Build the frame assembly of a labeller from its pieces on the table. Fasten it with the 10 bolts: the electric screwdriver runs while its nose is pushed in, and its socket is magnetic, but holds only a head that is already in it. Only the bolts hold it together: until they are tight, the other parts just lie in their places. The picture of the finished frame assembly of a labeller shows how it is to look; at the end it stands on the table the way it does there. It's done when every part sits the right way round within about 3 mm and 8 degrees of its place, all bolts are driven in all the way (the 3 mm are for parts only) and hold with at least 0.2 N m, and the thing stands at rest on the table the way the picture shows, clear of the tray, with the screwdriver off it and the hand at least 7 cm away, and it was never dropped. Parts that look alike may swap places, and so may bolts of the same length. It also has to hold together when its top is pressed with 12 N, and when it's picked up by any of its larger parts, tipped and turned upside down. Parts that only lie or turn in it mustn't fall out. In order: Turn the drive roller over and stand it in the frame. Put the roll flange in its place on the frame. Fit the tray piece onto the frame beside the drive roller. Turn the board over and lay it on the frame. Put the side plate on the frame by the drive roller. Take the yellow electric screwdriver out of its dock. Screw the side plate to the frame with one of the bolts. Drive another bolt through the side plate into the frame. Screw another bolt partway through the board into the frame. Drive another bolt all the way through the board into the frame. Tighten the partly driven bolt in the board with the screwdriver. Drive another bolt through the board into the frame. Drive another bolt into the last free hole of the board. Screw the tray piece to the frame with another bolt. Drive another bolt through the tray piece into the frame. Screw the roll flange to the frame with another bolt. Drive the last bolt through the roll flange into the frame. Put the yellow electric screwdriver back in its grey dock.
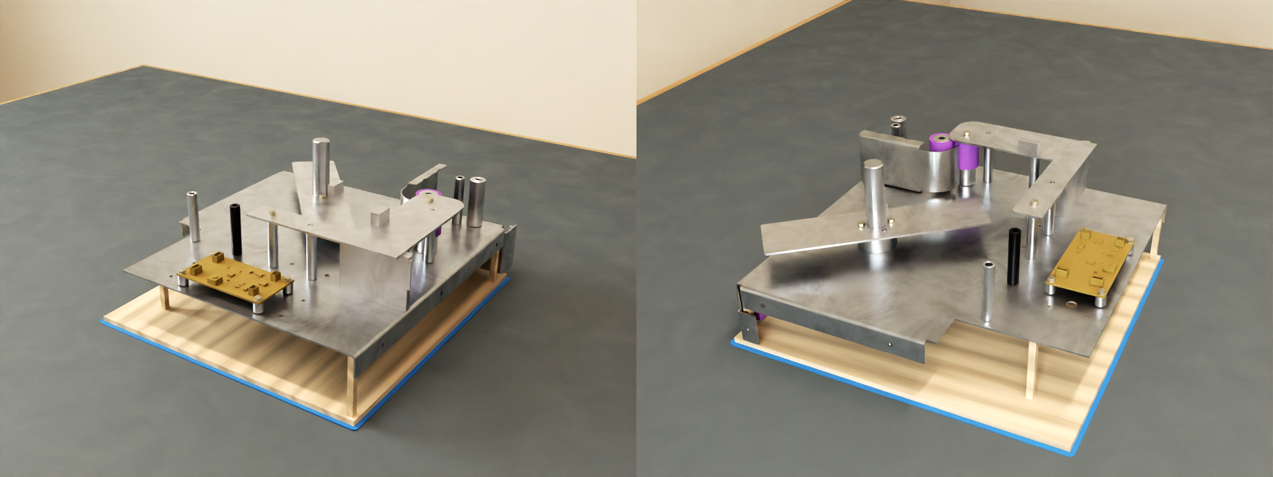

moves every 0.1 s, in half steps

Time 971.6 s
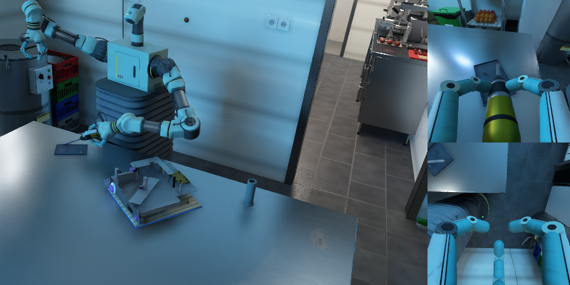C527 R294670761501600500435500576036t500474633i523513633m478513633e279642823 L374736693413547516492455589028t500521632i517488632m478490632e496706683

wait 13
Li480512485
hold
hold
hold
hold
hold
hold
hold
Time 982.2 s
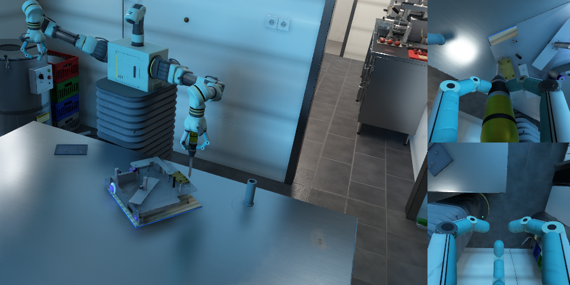C527 R295670761500600500435500576036t500474633i523513633m478513633e279642823 L500699619499600500428499430028t500521631i517488632m478490632e517657685

L501504502498500501500
L500506500
L499506503
L499502503
hold
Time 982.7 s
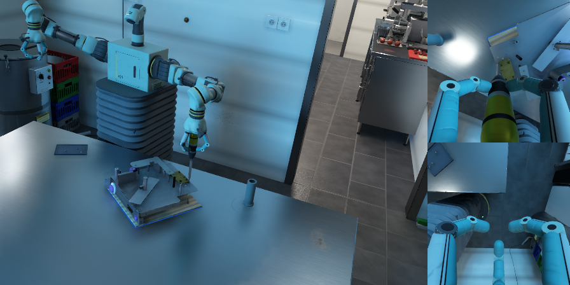C527 R295670761500600500435500576036t500474633i523513633m478513633e279642823 L501701619498600500428499430028t500521631i517488632m478490632e517659686

hold
hold
hold
hold
Lm523512482
hold
hold
hold
Li478512481
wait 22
L497496504
L497498504
L497502504
L499502503
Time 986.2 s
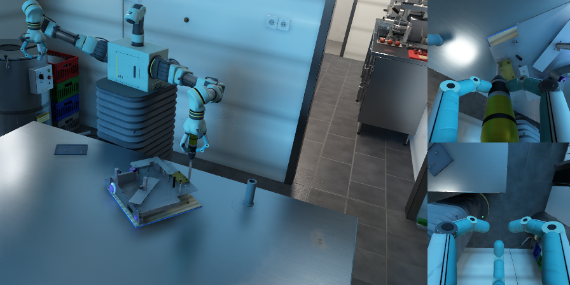C527 R295670761500600500435500576036t500474633i523513633m478513633e279642823 L500701618499600499428499430028t500521631i516488632m478490632e517659686

L499504503
L499504503
L499504503
L499504503
L500504504
